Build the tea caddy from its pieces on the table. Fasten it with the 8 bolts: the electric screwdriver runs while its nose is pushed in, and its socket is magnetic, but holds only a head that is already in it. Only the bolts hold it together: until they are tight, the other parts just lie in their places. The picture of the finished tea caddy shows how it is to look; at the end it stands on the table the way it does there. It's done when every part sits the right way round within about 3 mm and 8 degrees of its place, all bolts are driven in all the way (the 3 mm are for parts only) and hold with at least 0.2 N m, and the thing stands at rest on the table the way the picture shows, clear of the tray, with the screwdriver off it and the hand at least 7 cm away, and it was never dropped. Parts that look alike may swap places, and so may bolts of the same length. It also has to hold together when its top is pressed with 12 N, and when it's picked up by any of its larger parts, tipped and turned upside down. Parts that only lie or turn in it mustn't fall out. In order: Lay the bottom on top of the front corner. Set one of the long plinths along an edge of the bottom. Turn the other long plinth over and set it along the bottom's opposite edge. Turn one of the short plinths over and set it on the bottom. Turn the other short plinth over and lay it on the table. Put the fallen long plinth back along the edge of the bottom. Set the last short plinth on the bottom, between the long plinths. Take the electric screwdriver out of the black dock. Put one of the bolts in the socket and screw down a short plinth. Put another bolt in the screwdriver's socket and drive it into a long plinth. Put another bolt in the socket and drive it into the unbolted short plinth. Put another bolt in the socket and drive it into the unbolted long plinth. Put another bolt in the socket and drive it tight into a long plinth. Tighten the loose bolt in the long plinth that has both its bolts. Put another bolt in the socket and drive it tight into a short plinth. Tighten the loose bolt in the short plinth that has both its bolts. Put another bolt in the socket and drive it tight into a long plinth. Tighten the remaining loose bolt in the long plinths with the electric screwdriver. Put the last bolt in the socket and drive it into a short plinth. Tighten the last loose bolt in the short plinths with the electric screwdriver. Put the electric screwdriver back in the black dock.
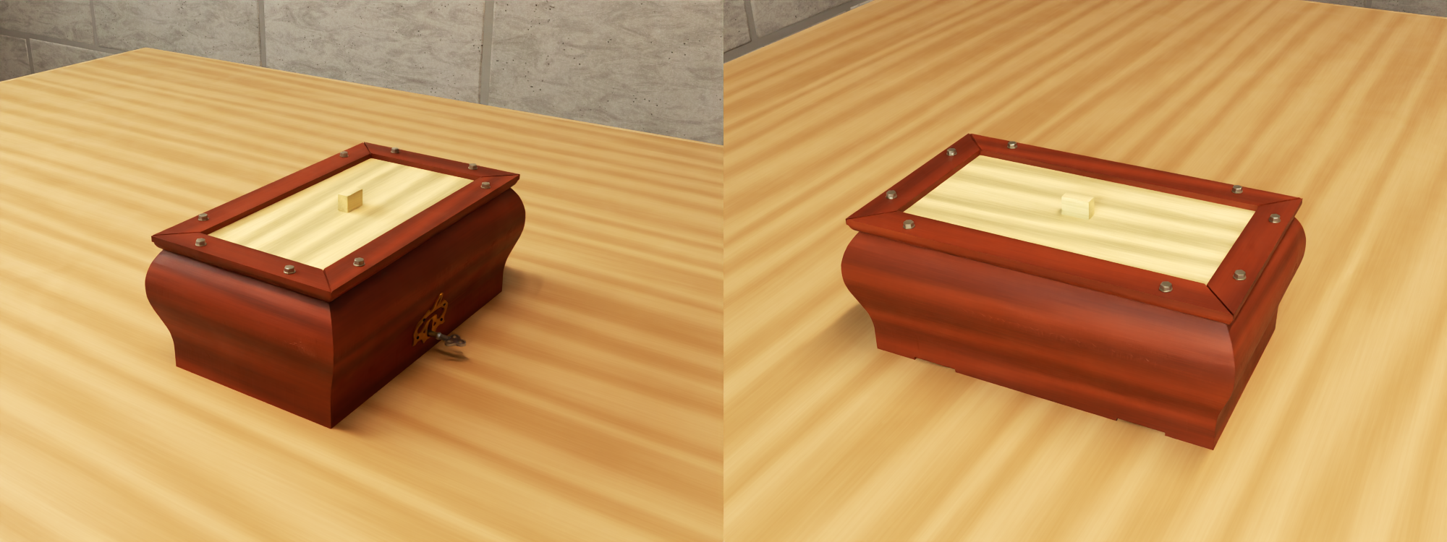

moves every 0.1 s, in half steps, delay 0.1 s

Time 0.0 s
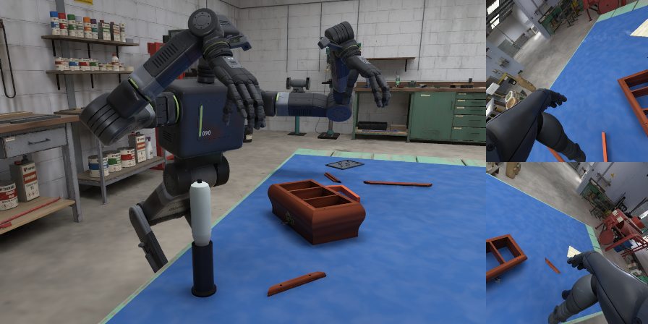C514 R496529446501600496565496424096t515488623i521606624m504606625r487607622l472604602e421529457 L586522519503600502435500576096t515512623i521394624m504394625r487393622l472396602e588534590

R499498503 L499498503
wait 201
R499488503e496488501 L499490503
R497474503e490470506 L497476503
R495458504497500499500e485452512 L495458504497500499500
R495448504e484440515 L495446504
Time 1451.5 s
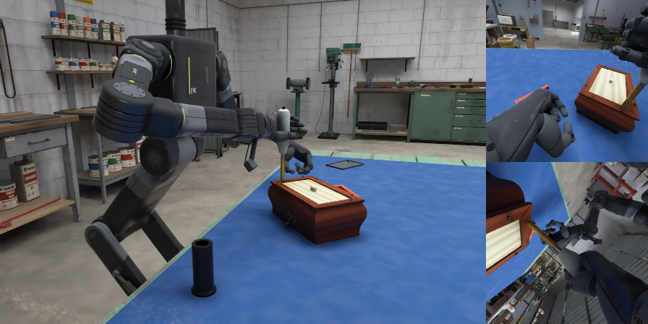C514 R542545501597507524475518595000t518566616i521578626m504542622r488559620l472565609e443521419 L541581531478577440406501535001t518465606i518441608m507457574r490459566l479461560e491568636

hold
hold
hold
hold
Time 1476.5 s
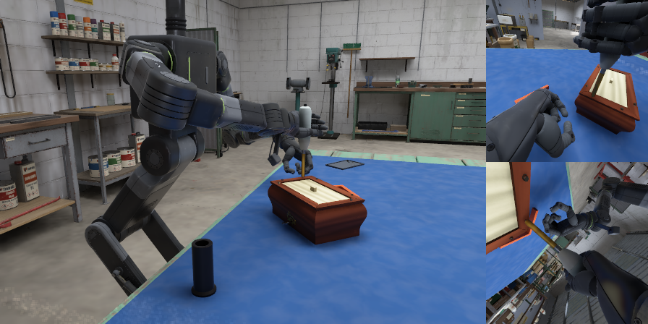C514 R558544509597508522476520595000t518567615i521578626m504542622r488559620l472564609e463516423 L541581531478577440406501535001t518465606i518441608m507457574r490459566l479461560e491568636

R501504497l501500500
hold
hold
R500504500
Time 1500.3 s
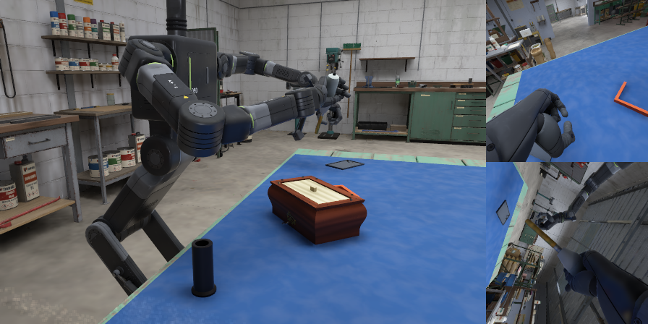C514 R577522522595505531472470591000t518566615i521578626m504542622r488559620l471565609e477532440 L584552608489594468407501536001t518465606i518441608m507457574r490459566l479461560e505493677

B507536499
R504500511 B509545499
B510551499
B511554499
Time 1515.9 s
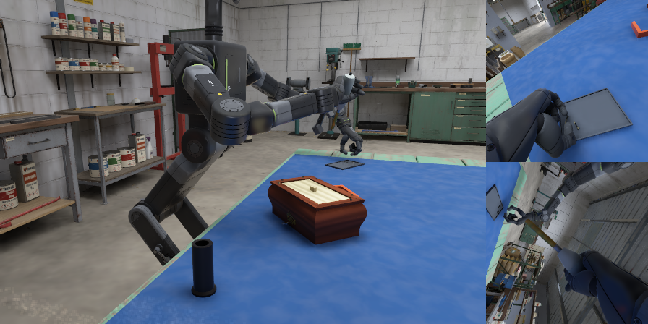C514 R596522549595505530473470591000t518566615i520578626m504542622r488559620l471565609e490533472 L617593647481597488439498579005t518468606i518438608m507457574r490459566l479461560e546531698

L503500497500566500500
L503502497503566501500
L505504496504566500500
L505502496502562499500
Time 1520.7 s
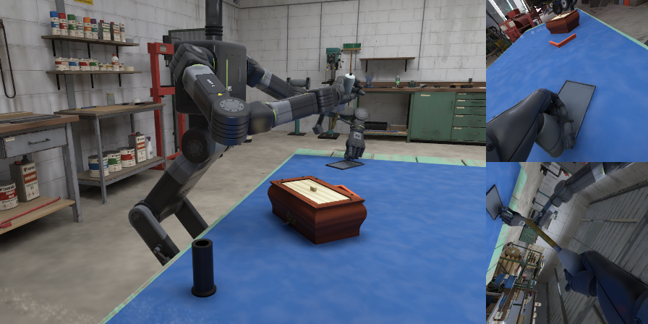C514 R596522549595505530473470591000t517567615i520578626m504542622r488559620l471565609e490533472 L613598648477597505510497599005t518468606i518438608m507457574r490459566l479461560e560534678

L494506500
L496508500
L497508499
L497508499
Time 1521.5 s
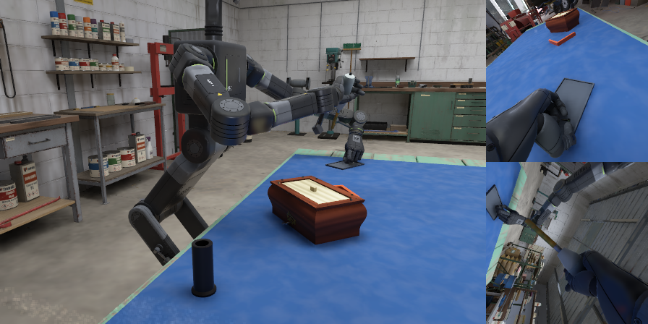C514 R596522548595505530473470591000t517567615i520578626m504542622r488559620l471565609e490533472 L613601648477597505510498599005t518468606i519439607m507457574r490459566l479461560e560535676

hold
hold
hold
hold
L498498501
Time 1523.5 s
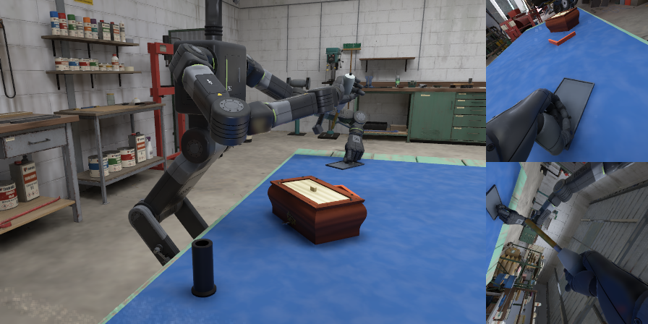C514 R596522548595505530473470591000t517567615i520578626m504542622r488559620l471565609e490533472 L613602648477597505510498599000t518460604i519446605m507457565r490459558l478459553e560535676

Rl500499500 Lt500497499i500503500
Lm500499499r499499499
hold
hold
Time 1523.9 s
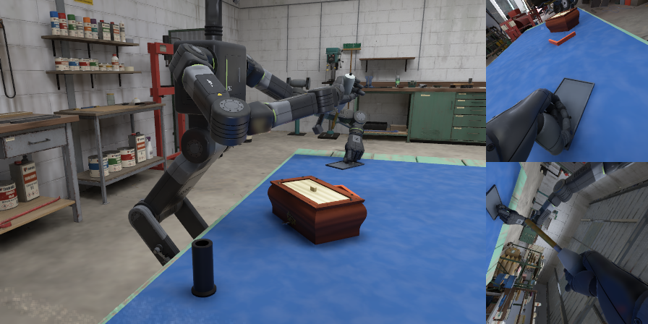C514 R596522548595505530473470591000t517567615i520578626m504542622r488559620l471565609e490533472 L613602648477597505510498599000t518460605i519446606m507455563r490458556l478458551e560535676

L496502501t500496499
hold
Li500503499
hold
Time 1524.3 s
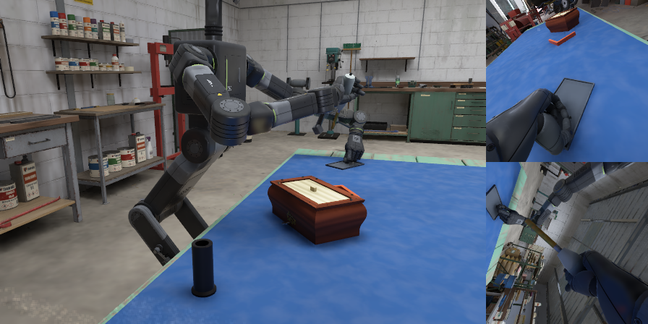C514 R596522548595505530473470591000t517567615i520578626m504542622r488559620l471565609e490533472 L613601648477597505510498599000t518459605i519446606m507455563r489458556l478458551e560535676

hold
hold
Le487536482
Rl501500500
hold
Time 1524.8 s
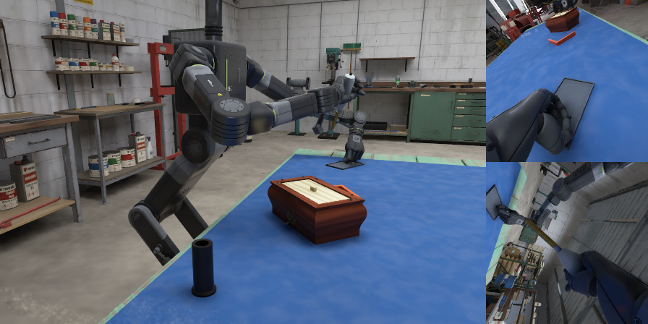C514 R596522549595505530473470591000t517567615i520578626m504542622r488559620l471565609e490533472 L613601648478597504510498599000t518459605i519446606m507455563r489458556l478458551e559539674

L496502501502500499500
Rl500499500
hold
Li501504498
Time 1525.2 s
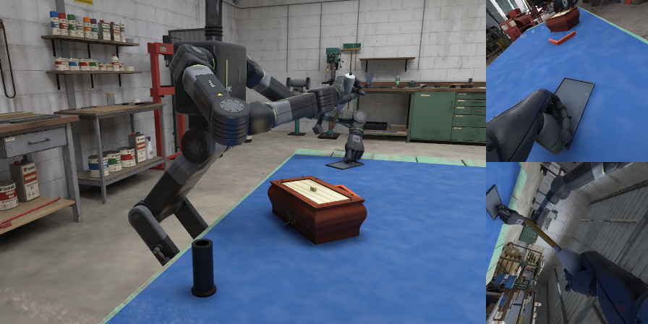C514 R596522548595505530473470591000t517567615i520578626m504542622r488559620l472565609e490533472 L613601648478597505510497599000t518459605i519446606m507455563r489458556l478458551e559540674

hold
hold
hold
hold
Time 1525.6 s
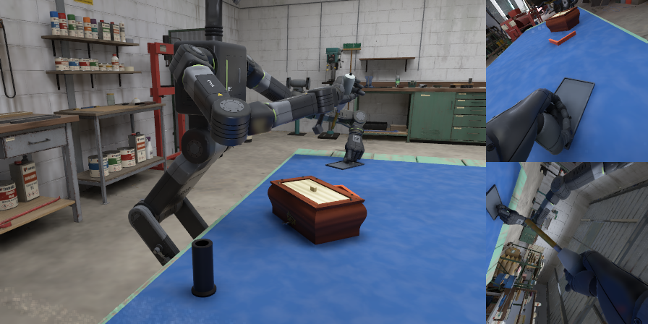C514 R596522548595505530473470591000t517567615i520578626m504542622r488559620l471565609e490533472 L613601648478597505510497599000t518459605i519446606m507455563r489458556l478458551e559540674

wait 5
Lt501494497i501506497
L496496500t501489493i502511493m500500501r500500501l501500501
L496488500t502485490i503515490
L496476500r500499500l501500500
L496468500t502484490m500500499l500500499
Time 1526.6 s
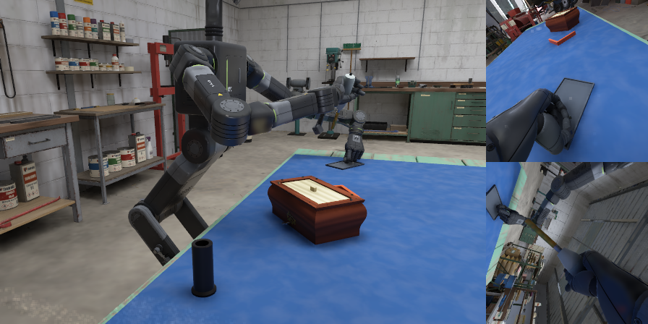C514 R596522549595505530473470591000t517567615i520578626m504542622r488559620l471565609e490533472 L613600648478597505510497599000t518459605i519446607m507455564r490458557l478458552e558540675

L496464500
L497468499r500500499
L497480499
Li503516489
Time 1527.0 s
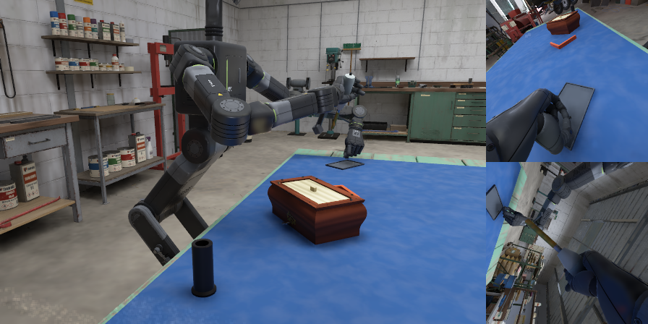C514 R596522549595505530473470591000t517567615i520578626m504542622r488559620l471565609e490533472 L613594648478597505510497599000t518459605i519446607m507455563r490457556l478458551e557539678

hold
hold
hold
hold
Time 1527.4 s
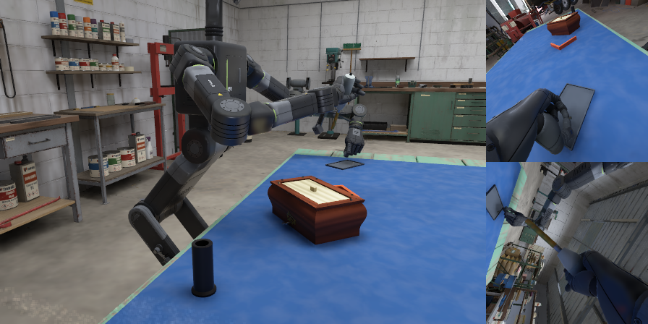C514 R596522549595505530473470591000t517567615i520578626m504542622r488559620l471565609e490533472 L613594648478597505510497599000t518459606i520446607m507455563r490457556l478458551e557539678

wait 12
Li503516488
hold
hold
hold
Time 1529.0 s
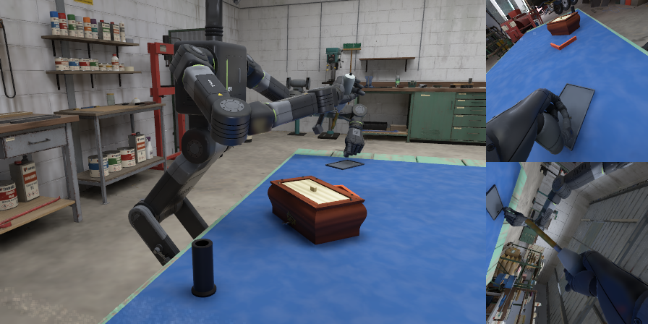C514 R596522549595505530473470591000t517567615i520578626m504542622r488559620l471565609e490533472 L612594648478597505510497599000t518459606i519446607m507455563r490457556l478458551e557539678

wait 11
L497494497500496500500t503485490
L493492494500490500500
L491486488500480500500
L490482480499470498500
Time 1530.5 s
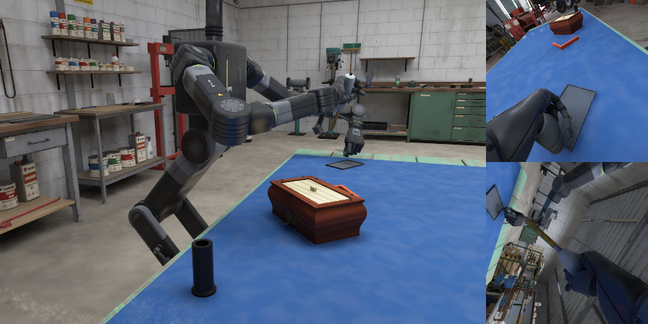C514 R596522549595505530473470591000t517567615i520578626m504542622r488559620l471565609e490533472 L612593647477597504503497600000t518459606i519447607m507455563r490457556l478458551e555540681

L487478477497464499500
L484478476497462499500
L482478475497462499500
Rl499500500 L481478473498462501500
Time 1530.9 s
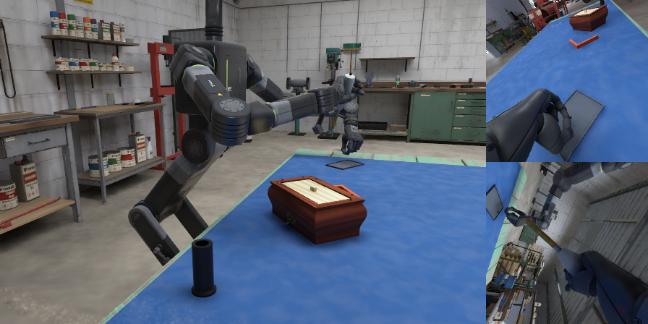C514 R596522549595505530473470591000t517567615i520578626m504542622r488559620l471565609e490533472 L609589642478598497477498597000t518459606i519447607m507455563r490457556l478458551e546542689

L484478476498462501500
L486478475497460499500
L486478475496462500500
Rl501500500 L484480474493464503500t502485490
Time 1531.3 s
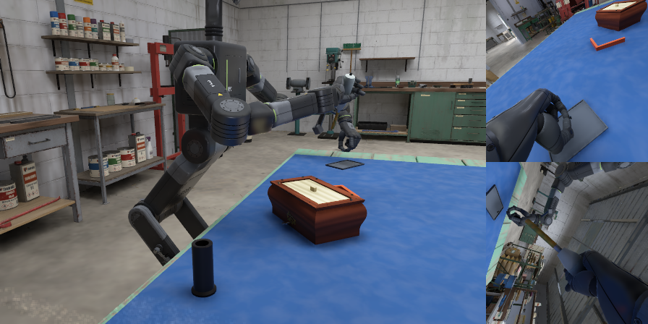C514 R596522549595505530473470591000t517567615i520578626m504542622r488559620l470565609e490533472 L607585636480597489452500588000t518459606i519447607m507455563r490457556l478458551e539542695

L486482473492464507500
L486484473491464510500
L484484474489466511500
L481484477486466509500
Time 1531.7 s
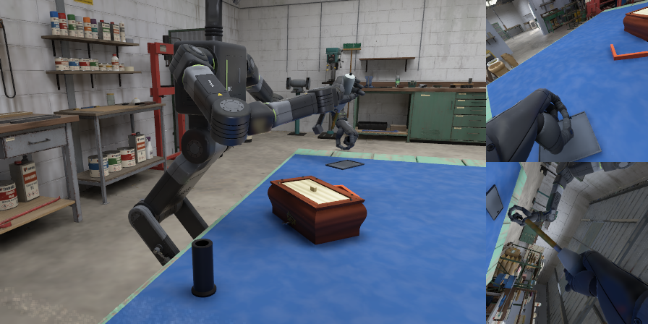C514 R596522549595505530473470591000t517567615i520578626m504542622r488559620l471565609e490533472 L605582631478595478431501573000t518459606i519447607m507455563r490457556l478458551e534543699

L480484476486466509500
L479484474489466511500
L481484473489466511500
L484486474486466509500
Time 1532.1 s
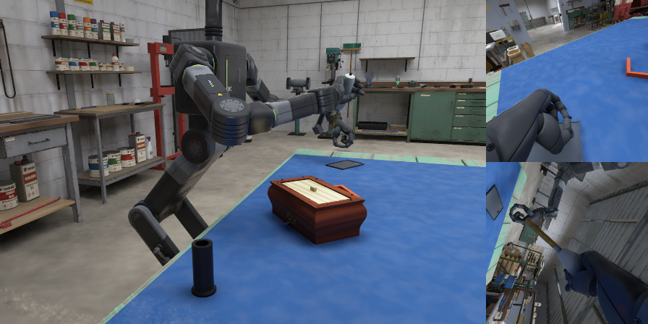C514 R596522549595505530473470591000t517567615i520578626m504542622r488559620l471565609e490533472 L602579625479591465416501554000t518459606i519447607m507455563r490457556l478458551e529543702

L482488475482466509500
L482490475479468508500i503516487
R500500504 L479490474478470509500
R502504512 L481490473477472507500t502485491
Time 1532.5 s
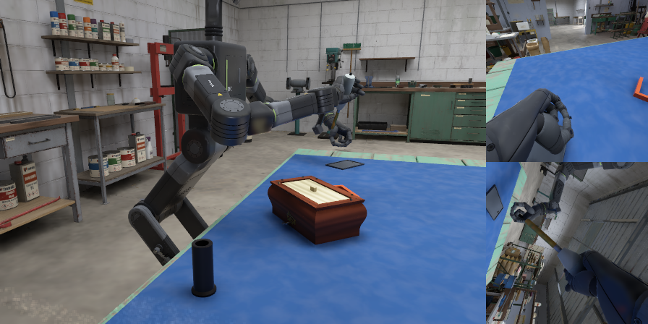C514 R596522549595505530473470591000t517567615i520578626m504542622r488559620l471565609e491533472 L599577620483584448406502533000t518459606i520447607m507455563r490457556l478458551e522546702

R509510529 L479492474476472505500i503516487
R515518546 L479492474476472505500
R522524558 L478492472474472506500
R524528563 L480492469474472506500
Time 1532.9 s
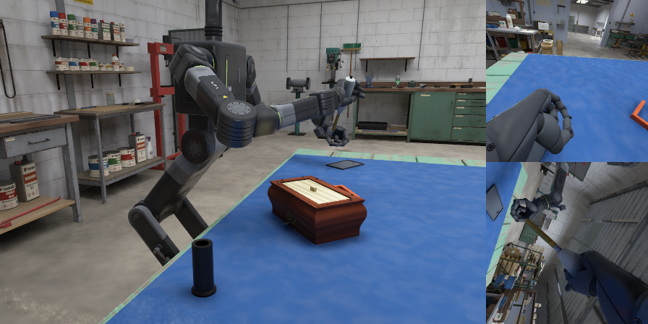C514 R599526557595505530473470591000t517567615i520578626m504542622r488559620l471565609e496536477 L595575615492573432401502513000t518459606i519447607m507455563r490457556l478458551e513554699

R525532565 L479494467474474504500
R521532565501498502500 L481494467472476500500
R517530562 L480498465470478499500
R514526559 L477500464467480498500
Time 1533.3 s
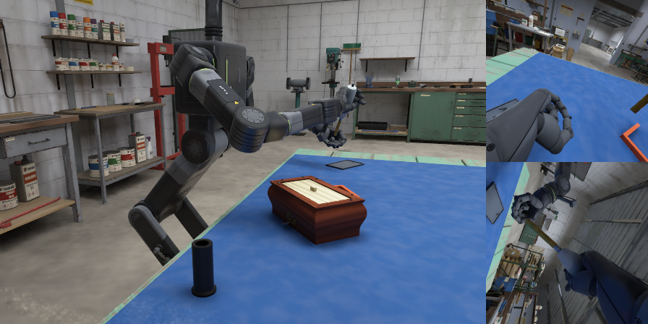C514 R604533571595505531472470591000t517567615i520578626m504542622r488559620l471565609e504541487 L592574609505558419400501495000t518459606i519447607m507455563r490457556l478458551e501564689

R512520549 L475500462467480498500
R510512531 L476498464469480497500
R505504513501500502500 L482490464473484497500
R501500502 L490478468482488498500
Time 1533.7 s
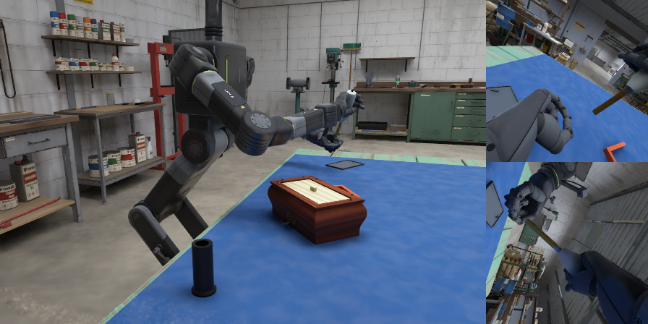C514 R607537578595505531472470591000t517567615i520578626m504542622r488559620l471565609e507544493 L588573602517539409402501482000t518459606i519447607m507455563r490457556l478458551e488571676

L496472474489492498500
L499474481
L500482489
hold
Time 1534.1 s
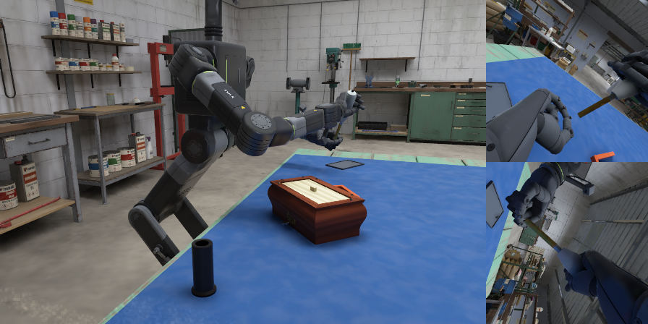C514 R607537578595505531472469591000t517567615i520578626m504542622r488559620l471565609e507544493 L587569598520534408402500478000t518459606i519447607m507455563r490457556l478458551e485574669

hold
Rl501499500 L499498498
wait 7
Rt502518488
Rl499500500
Rm501492496 Li504516486
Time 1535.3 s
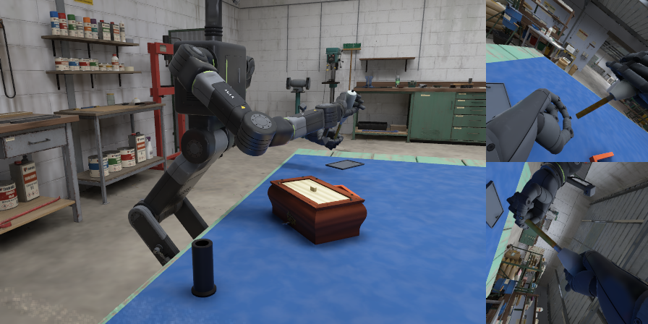C514 R607537578595505531472469591000t518567615i520578626m504542622r488559620l472565609e507544493 L588569598520534408402501479000t518459606i519447607m507455563r490457556l478458551e485574669

hold
Rm501493496
Rm501493496l501500500
hold
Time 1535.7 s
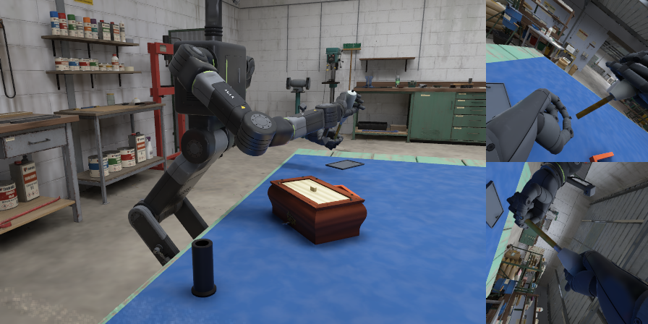C514 R607537578595505531472469591000t518567615i520578626m505542622r488559620l471565609e507544493 L588569598520534408402501479000t518459606i519447607m507455563r490457556l478458551e485574669

hold
Rm501493496l500499500
hold
hold
Rm501494497
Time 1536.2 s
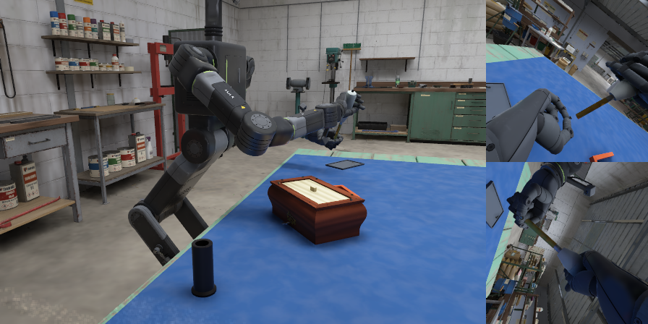C514 R607537578595505531472469591000t518567615i520578626m505542621r488559620l471565609e507544493 L588569598520534408402501479000t518459606i519447607m507455563r490457556l478458551e485574669

hold
hold
Rm501493496l501500500
Rm501492496
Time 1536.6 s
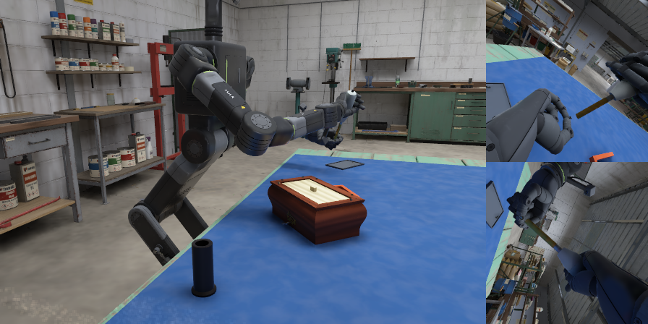C514 R607537578595505531472469591000t518567615i520578626m504542622r488559620l471565609e507544493 L588569598520534408402501479000t518459606i519447607m507455563r490457556l478458551e485574669

Rm501493496
Rm501494497 Lt502486492
Rm500494497l500499500
hold
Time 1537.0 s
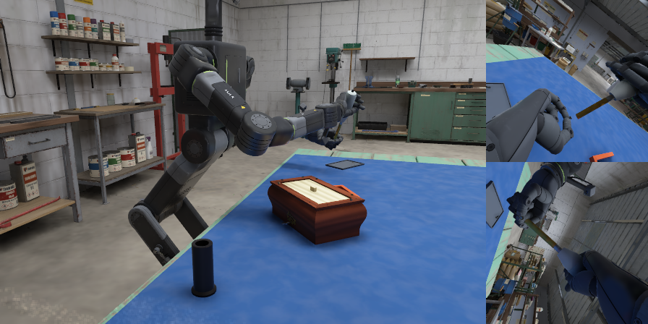C514 R607537578595505531472469591000t518567615i520578626m505542622r488559620l472565609e507544493 L588569598520534408402501479000t518459606i519447607m507455563r490457556l478458551e485574669

Rm501494497
Rt500519487m500495497
Rm500494497
Rm501492495
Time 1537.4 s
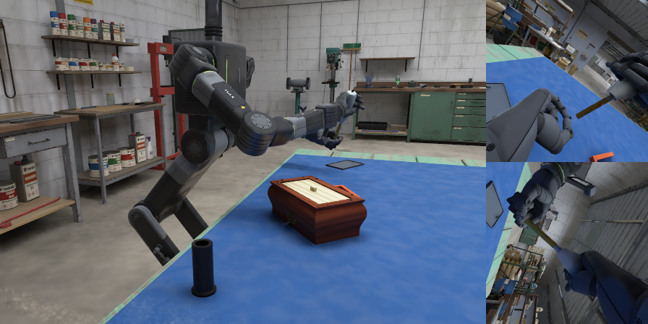C514 R607537578595505531472469591000t518567615i520578626m505542621r488559620l472565609e507544493 L588569598520534408402501479000t518459606i519447607m507455563r490457556l478458551e485574669

Rm501492496
hold
Rm501493497
Rm501494497
hold
Rm501492496
hold
Rm501493496
Rm501494497
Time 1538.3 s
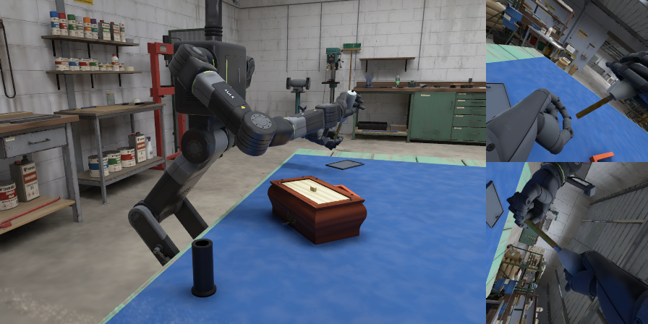C514 R607537578595505531472469591000t518567615i520578626m505542622r488559620l472565609e507544493 L588569598520534408402501479000t518459606i519447607m507455563r490457556l478458551e485574669

L497498499
Rm501493496 L492494497
Rm502492495 L492492495
Rl499500500 L494492496
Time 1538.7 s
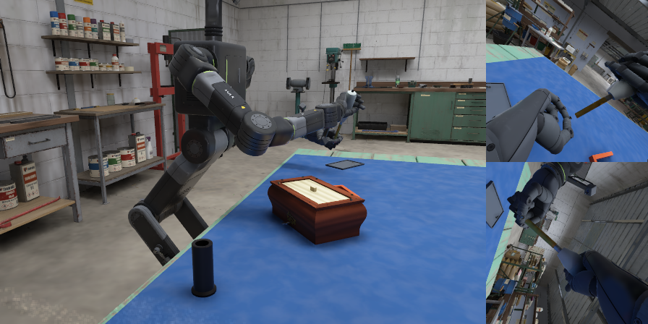C514 R607537578595505531472469591000t517567615i520578626m504542621r488559620l472565609e507544493 L587568597520534408402501479000t518459606i519447607m507455563r490457556l478458551e485574668

Rt502519488m501494497 L499492496
L499492496
Rt502519487 L500492496
Rl501500500 L500492496
